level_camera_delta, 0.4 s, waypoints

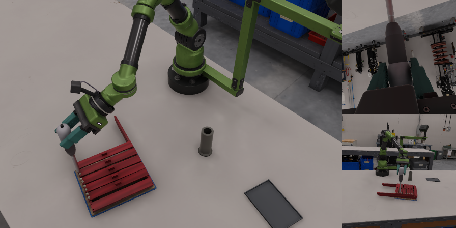R -288 695 569, -76 53 -38, 46 2 -89, 40. Camera 910, 0 73 68, 100 0 0

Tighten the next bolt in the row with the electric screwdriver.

R500503501500500500461
